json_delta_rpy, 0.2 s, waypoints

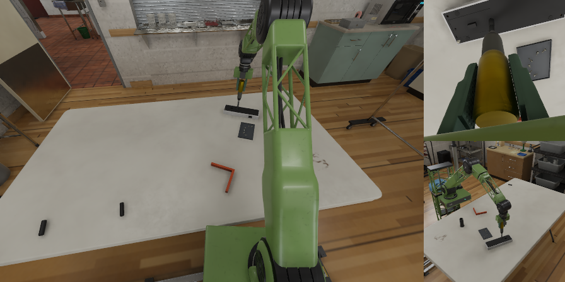R 976 42 189, -13 4 -99, -23 -97 -1, 35. Base. Head 2 48. Camera 19 197 747, 67 2 -74, 3 -100 0

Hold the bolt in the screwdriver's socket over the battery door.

{"arm": {"position": {"x": -0.1, "y": 0.0, "z": 1.0}, "grip": 0.24}}
